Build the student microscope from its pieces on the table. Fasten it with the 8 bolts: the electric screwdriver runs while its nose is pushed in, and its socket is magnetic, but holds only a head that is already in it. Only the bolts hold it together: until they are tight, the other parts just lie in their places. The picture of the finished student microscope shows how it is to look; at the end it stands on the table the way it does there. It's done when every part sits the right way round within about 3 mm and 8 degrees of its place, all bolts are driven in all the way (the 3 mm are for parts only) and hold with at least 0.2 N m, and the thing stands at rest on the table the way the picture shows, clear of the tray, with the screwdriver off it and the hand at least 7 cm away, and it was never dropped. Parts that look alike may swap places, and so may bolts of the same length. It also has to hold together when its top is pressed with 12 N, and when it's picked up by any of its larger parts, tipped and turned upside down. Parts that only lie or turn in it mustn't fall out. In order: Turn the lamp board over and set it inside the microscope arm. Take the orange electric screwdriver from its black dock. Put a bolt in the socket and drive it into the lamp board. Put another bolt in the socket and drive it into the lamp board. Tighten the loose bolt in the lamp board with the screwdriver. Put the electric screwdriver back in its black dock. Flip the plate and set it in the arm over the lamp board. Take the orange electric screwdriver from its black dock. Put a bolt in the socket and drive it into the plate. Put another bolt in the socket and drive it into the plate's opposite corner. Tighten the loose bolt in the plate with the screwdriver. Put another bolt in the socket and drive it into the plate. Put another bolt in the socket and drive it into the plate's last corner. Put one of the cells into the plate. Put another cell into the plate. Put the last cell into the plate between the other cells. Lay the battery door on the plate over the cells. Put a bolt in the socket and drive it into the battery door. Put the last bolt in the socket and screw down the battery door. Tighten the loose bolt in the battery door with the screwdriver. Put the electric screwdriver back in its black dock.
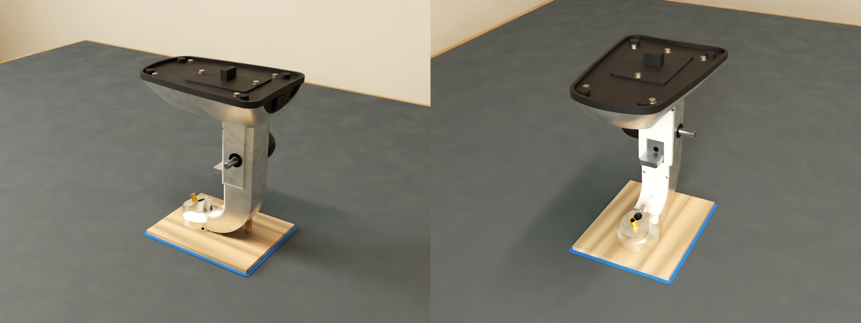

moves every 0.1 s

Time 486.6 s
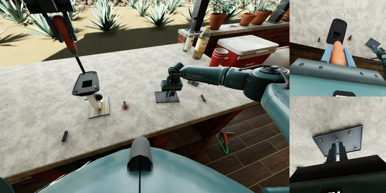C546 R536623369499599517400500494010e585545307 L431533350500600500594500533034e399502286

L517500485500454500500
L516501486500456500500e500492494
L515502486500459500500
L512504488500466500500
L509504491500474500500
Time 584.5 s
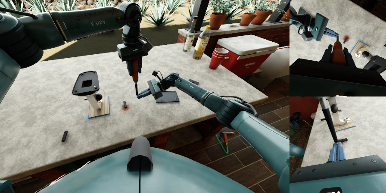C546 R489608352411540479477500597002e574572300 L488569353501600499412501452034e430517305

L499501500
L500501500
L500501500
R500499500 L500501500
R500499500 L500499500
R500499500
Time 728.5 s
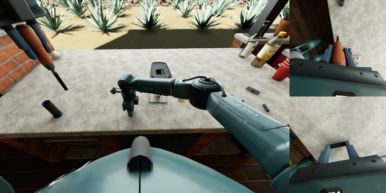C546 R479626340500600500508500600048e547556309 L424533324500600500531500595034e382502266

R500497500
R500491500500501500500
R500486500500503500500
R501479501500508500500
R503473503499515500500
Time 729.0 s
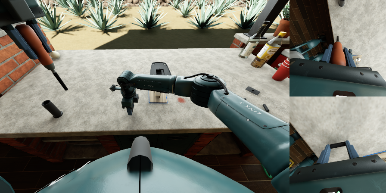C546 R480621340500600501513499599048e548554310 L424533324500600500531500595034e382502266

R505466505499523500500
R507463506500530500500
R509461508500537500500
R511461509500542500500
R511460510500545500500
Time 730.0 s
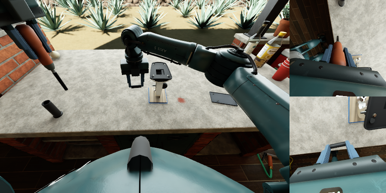C546 R489582349500600501600500505048e555536313 L424533324500600500531500595034e382502266

R518474516499544500500
R522479519499545500500
R525486523500545500500
R528490526500544500500
R529492528500544500500
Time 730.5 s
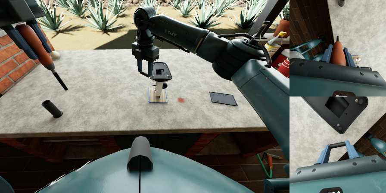C546 R501572360500600500573500432048e558530313 L424533324500600500531500595034e382502266

R529493527500544500500
R527496525501541499500
R525499523501537499500
R519502518500529500500
R514503514500521500500
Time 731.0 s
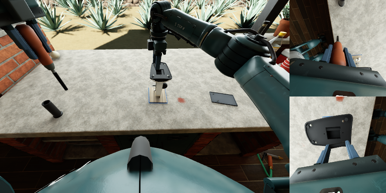C546 R514570372500600500513500401048e558528313 L424533324500600500531500595034e382502266

R508504509500513500500
R504504504501506500500
R501503501501502500500
hold
hold
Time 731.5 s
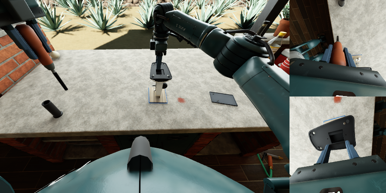C546 R516572375500600501500501400048e558529313 L424533324500600500531500595034e382502266

hold
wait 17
R501501500
R501504500
R501506500
R501506500
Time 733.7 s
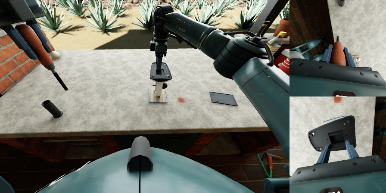C546 R517573375500600501500501400048e558529313 L424533324500600500531500595034e382502266

R500506500
R500507500
R500507500
R501506501
R500505500
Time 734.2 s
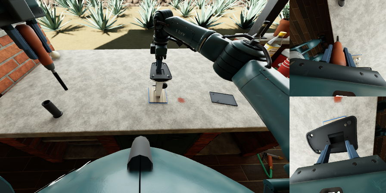C546 R517577375500600501500501400048e559531313 L424533324500600500531500595034e382502266

R500504500
R500503500
R500503500
R499503500
hold
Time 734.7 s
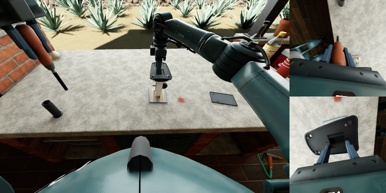C546 R517579375500600501500501400048e559532313 L424533324500600500531500595034e382502266

R500502500
R501502501
R501502501
R500502500
R500503500
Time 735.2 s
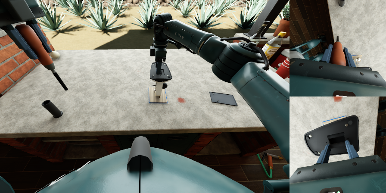C546 R517580375500600501500501400048e558533313 L424533324500600500531500595034e382502267

R500503500
R500502500
R500499500
hold
hold
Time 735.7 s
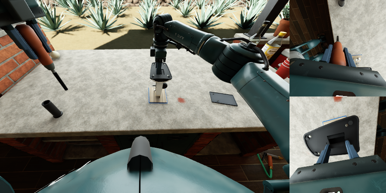C546 R517580375500600500500500400048e559533313 L424533324500600500531500595034e382502266

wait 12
R500501501
R500502501
R500503501
R500503501
R500503501
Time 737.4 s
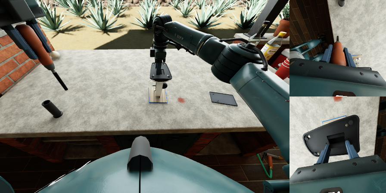C546 R517581375500600500500500400048e558533313 L424533324500600500531500595034e382502267

R500499500
hold
hold
hold
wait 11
R500501501500499500500
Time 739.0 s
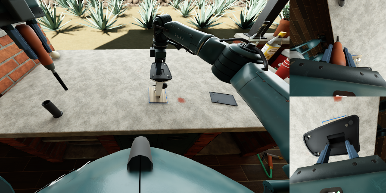C546 R517580375500600501500501400048e558533313 L424533324500600500531500595034e382502266

R500502501
hold
R501503502
R500500500
R500500501
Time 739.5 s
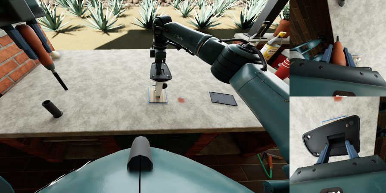C546 R517581375501600500501500400048e558533313 L424533324500600500531500595034e382502267

R500499501
hold
hold
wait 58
R500500501500500500514
R500500501500500500506
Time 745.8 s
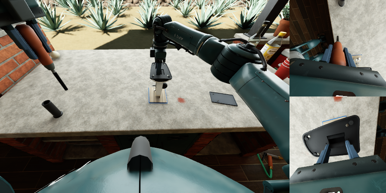C546 R517581376501600500501500400052e558533313 L424533324500600500531500595034e382502267

hold
hold
R500499500
R501498501
R501494501
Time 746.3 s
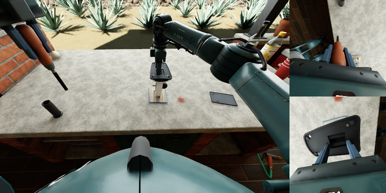C546 R517580376501600500501500400054e557533313 L424533324500600500531500595034e382502266

R500487500
R499482499
R499482499
R500485499
R500492499
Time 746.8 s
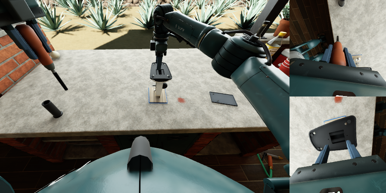C546 R517573376500600500501500400054e557529313 L424533324500600500531500595034e382502266

hold
hold
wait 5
B501498500
B503493500
B506485500
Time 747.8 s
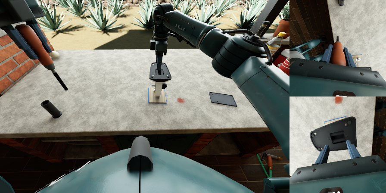C546 R517572376501600500501500400054e557529313 L424533324500600500531500595034e382502267

B510477500
B513471500
B514468500
B514467500
B514468500
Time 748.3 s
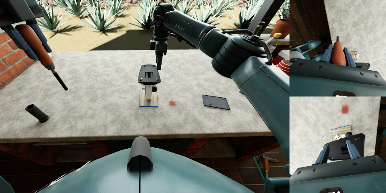C546 R517572376501600500501500400054e555529312 L424533324500600500531500595034e380502266

B513471500
B510477500
B507484500
B503492500
hold
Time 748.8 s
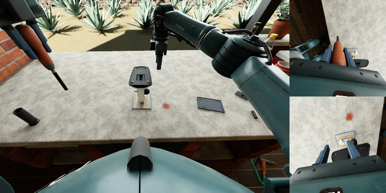C546 R516572375500600500501500400054e556529313 L424533324500600500531500595034e381502266

hold
hold
hold
hold
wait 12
R501500499500500500508
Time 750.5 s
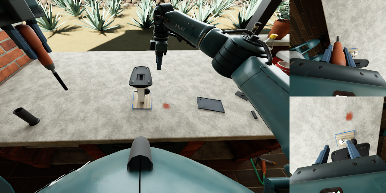C546 R517572376501600500501500400054e557529313 L424533324500600500531500595034e382502266

R505501498
R511503497500501500500
R519505495
R527507493500502500500
R536510490500502500500
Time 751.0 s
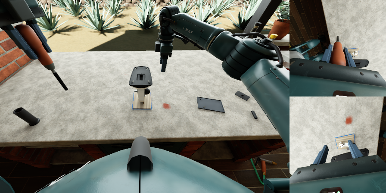C546 R524574374501600500500500400062e566531312 L424533324500600500531500595034e382502266

R543512488500502500500
R547513487499502500500
R547514487499503500500
R546514487500503500500
R546515487500503500500
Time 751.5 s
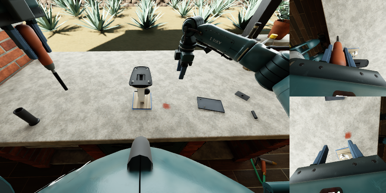C546 R545580368501600500495500400062e590536306 L424533324500600500531500595034e382502266

R547513487
R547513487499502500500
R546512487499503500500
R546513487500503500500
R547513486500503500500
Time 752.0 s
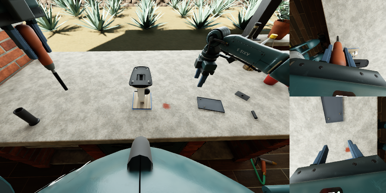C546 R571588361501600500490500400062e607539295 L424533324500600500531500595034e382502266

R548513485500503500500
R546513485500503500500
R546513485500503500500
R546512486
R547511487499502500500
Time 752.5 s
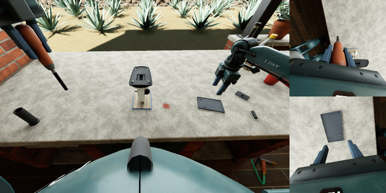C546 R596595353500600500486500401062e619541282 L424533324500600500531500595034e382502266

R547512486499503500500
R547512486500503500500
R547513486500503500500
R546514487500503500500
R546515486500503499500
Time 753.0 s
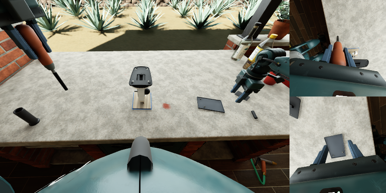C546 R620601347500600499481499402062e625542272 L424533324500600500531500595034e382502266

R546513487500503499500
R548512487500503500500
R547513488500502500500
R544515488500502500500
R539515490501502499500
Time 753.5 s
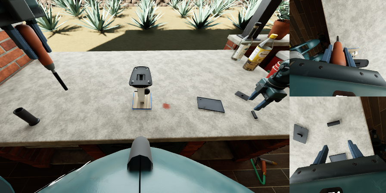C546 R642608341500600499477499403062e627543268 L424533324500600500531500595034e382502266

R533517491500502499500
R525517493
R516517495500501500500
R509514498
R503510499
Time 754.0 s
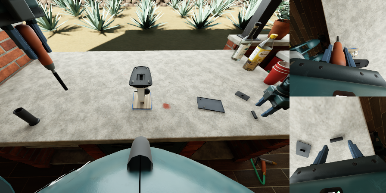C546 R656617337500600499474499403062e625546270 L424533324500600500531500595034e382502266

R500506500
hold
hold
hold
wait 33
R501502500
